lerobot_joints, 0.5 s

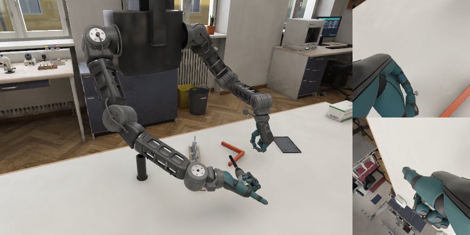R joints 37 4 -41 46 126 -34 65, 687 59 180, 37 79 49, 37 36 -86, 0, tips 65 95 80, 22 33 66, 5 31 60, -11 31 64. L joints 8 39 -18 102 36 -77 22, 474 303 70, -32 -4 -95, -95 3 32, 0, tips 18 -40 106, 19 -54 107, 6 -44 68, -10 -42 60. Torso joints 416. Base. Camera 997 -493 685, -74 49 -46, 55 84 1
{"right_j1.pos": 37.4, "right_j2.pos": 4.5, "right_j3.pos": -40.7, "right_j4.pos": 46.1, "right_j5.pos": 126.2, "right_j6.pos": -33.7, "right_j7.pos": 65.4, "right_grip.pos": 0, "right_thumb_x.pos": 64.9, "right_thumb_y.pos": 95.5, "right_thumb_z.pos": 79.6, "right_index_x.pos": 21.8, "right_index_y.pos": 33.1, "right_index_z.pos": 65.6, "right_middle_x.pos": 4.7, "right_middle_y.pos": 30.8, "right_middle_z.pos": 59.6, "right_ring_x.pos": -11.0, "right_ring_y.pos": 31.2, "right_ring_z.pos": 63.8, "left_j1.pos": 7.9, "left_j2.pos": 38.9, "left_j3.pos": -18.4, "left_j4.pos": 102.0, "left_j5.pos": 35.9, "left_j6.pos": -77.3, "left_j7.pos": 21.6, "left_grip.pos": 0, "left_thumb_x.pos": 17.8, "left_thumb_y.pos": -39.7, "left_thumb_z.pos": 105.8, "left_index_x.pos": 18.9, "left_index_y.pos": -53.8, "left_index_z.pos": 107.4, "left_middle_x.pos": 6.4, "left_middle_y.pos": -43.6, "left_middle_z.pos": 68.0, "left_ring_x.pos": -9.8, "left_ring_y.pos": -41.6, "left_ring_z.pos": 60.4, "t1.pos": 415.9, "forward.pos": 0.0, "left.pos": 0.0, "turn_left.pos": 0.0}

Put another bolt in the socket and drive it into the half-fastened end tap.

{"right_j1.pos": 37.6, "right_j2.pos": 4.7, "right_j3.pos": -41.0, "right_j4.pos": 46.3, "right_j5.pos": 126.0, "right_j6.pos": -33.4, "right_j7.pos": 66.1, "right_grip.pos": 0, "right_thumb_x.pos": 63.1, "right_thumb_y.pos": 96.4, "right_thumb_z.pos": 79.7, "right_index_x.pos": 21.5, "right_index_y.pos": 36.0, "right_index_z.pos": 61.8, "right_middle_x.pos": 4.7, "right_middle_y.pos": 34.6, "right_middle_z.pos": 57.1, "right_ring_x.pos": -11.3, "right_ring_y.pos": 33.7, "right_ring_z.pos": 58.7, "left_j1.pos": 0.1, "left_j2.pos": 28.2, "left_j3.pos": -19.8, "left_j4.pos": 114.5, "left_j5.pos": 9.4, "left_j6.pos": -78.3, "left_j7.pos": 53.6, "left_grip.pos": 0, "left_thumb_x.pos": 17.8, "left_thumb_y.pos": -41.3, "left_thumb_z.pos": 104.8, "left_index_x.pos": 19.1, "left_index_y.pos": -52.2, "left_index_z.pos": 106.3, "left_middle_x.pos": 6.4, "left_middle_y.pos": -43.7, "left_middle_z.pos": 68.3, "left_ring_x.pos": -9.8, "left_ring_y.pos": -41.6, "left_ring_z.pos": 60.5, "t1.pos": 416.0, "forward.pos": 0.0, "left.pos": 0.0, "turn_left.pos": 0.0}
